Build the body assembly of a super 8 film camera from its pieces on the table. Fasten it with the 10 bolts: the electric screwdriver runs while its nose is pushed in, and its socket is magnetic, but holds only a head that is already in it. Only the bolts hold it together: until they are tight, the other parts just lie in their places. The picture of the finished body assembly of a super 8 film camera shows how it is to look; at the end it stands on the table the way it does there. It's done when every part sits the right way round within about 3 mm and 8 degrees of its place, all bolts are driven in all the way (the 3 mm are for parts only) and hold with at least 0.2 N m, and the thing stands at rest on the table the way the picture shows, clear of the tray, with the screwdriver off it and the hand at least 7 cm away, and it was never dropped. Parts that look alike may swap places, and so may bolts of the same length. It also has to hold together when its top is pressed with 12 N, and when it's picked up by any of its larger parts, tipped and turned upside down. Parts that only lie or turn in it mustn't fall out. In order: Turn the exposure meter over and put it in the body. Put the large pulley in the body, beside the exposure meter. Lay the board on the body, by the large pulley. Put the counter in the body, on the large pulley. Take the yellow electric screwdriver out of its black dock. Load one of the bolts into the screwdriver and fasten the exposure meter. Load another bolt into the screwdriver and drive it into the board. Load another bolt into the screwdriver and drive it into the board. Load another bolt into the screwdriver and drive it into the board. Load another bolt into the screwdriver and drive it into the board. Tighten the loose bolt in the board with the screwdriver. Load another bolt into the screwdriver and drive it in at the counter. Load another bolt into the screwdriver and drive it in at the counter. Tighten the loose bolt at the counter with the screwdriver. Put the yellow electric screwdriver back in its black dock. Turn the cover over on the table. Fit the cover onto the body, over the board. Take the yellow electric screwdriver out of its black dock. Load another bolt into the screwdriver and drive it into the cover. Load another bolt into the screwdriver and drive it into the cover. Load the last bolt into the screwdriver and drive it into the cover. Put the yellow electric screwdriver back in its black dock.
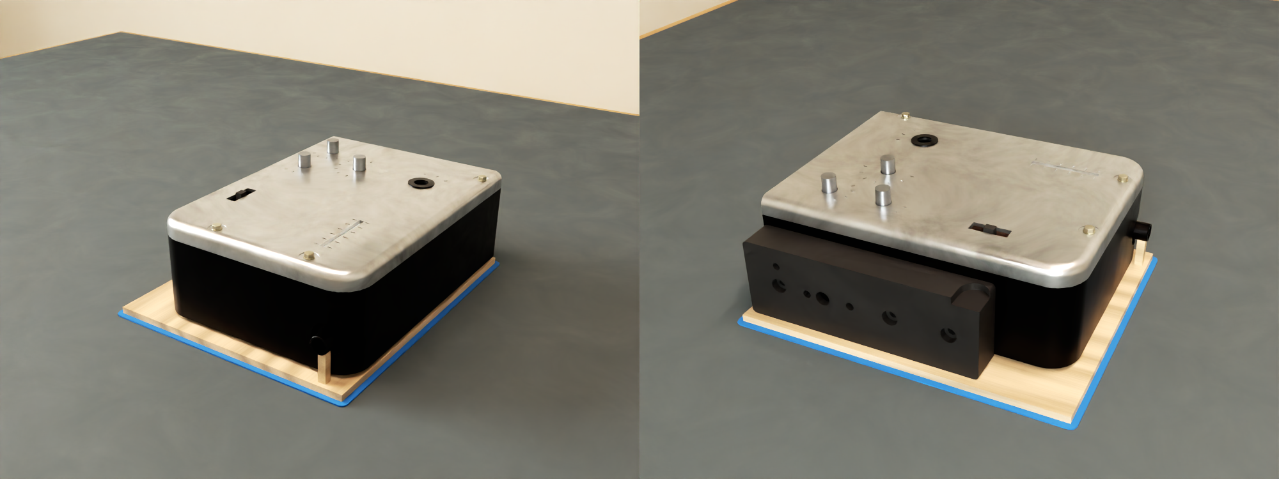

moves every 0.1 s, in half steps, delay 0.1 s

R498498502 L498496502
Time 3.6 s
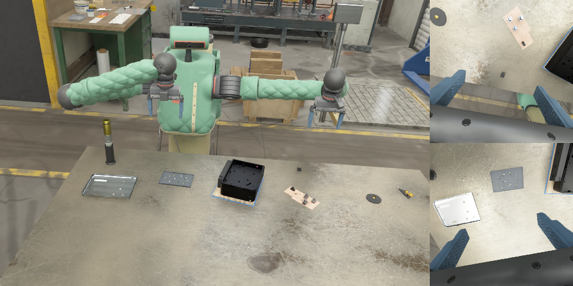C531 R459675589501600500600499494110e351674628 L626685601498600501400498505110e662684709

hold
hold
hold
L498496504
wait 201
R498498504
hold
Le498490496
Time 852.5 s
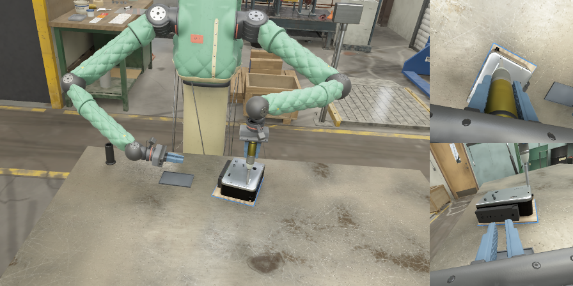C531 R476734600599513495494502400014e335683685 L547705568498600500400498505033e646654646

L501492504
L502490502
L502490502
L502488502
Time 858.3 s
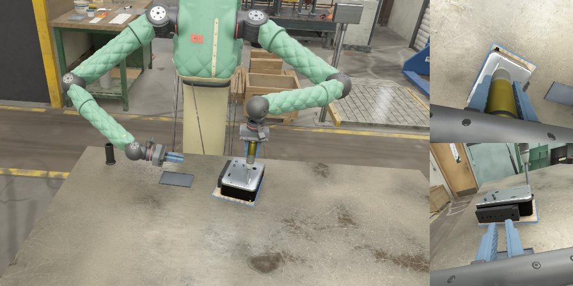C531 R476734600599513495494502400014e335683685 L547705567498600500400498505033e646653646

hold
hold
hold
hold
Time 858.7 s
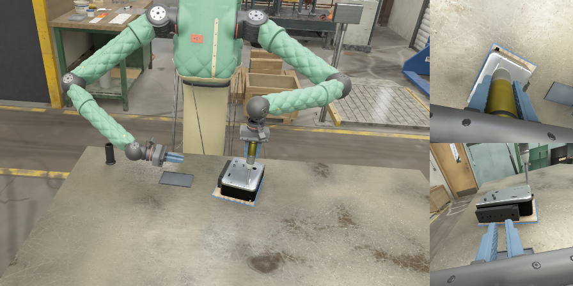C531 R476734600599513495494502400014e335683685 L548705567498600500400498506033e646653647

hold
L502504502
L502502502
L502500502
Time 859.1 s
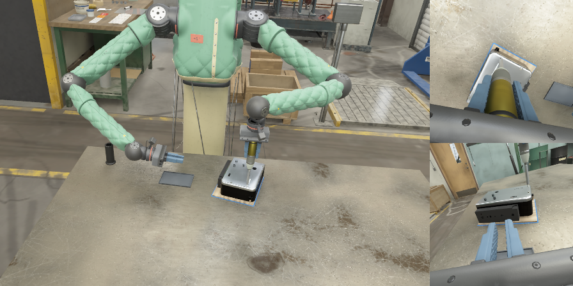C531 R476734600599513495494502400014e335683685 L547705567497600500400497505033e646653647

L499496504
L499492504
L499490504
L500490502
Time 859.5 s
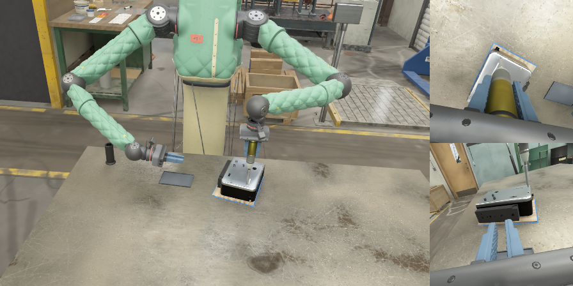C531 R476734600599513495494502400014e335683685 L547704568498600500400498505033e646653646

L500488502
hold
hold
hold
